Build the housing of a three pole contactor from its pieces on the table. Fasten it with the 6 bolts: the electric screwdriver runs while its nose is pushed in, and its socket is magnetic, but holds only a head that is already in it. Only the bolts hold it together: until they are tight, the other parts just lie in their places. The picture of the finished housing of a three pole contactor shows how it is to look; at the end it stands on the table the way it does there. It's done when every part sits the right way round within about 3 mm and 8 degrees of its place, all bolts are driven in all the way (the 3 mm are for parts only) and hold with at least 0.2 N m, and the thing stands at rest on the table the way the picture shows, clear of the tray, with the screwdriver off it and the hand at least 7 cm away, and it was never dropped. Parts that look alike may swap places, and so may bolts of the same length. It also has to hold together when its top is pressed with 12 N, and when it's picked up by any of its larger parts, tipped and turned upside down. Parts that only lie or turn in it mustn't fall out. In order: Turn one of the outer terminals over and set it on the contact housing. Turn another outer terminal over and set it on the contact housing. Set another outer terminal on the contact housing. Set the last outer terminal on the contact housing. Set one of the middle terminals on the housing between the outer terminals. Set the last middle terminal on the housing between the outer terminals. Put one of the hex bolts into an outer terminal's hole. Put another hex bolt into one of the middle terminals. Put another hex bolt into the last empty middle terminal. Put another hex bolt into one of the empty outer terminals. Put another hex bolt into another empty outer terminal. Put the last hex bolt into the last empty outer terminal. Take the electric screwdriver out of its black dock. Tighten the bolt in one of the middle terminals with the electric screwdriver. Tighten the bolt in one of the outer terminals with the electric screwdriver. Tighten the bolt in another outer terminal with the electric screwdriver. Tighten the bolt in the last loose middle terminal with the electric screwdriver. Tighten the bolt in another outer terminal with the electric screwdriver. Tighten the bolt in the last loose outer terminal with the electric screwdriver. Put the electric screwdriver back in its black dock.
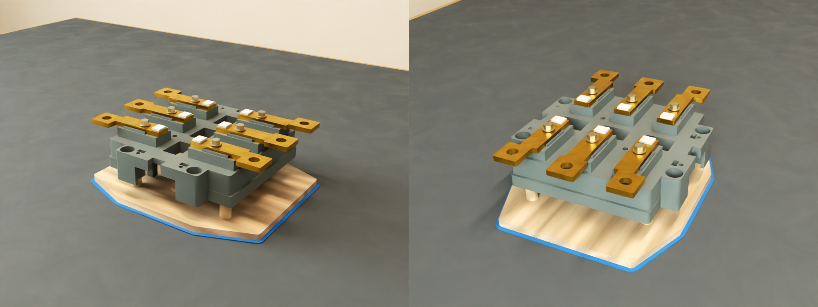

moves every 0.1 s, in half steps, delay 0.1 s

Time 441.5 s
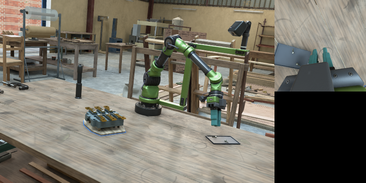C514 R608608561502591458425474439019e552518628

R551536547532514498500e524544459
R551536547532514498497e521550455
R551538545534514498500e521558455
R548542541532512498500
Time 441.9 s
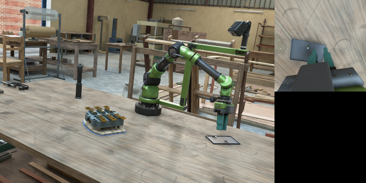C514 R619616571499598483419489443023e557527619

R540544534526510498500e522552469
R527538524516506497500
R510528509
R502514500
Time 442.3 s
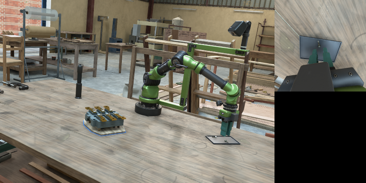C514 R626624578500600499415500447020e562538612

hold
hold
hold
R500500500
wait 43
R500504500
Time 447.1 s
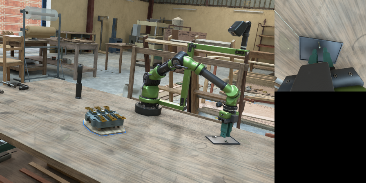C514 R626626578501600499415500447020e562539612

R500512500
R500520502
R500522502
R500520502
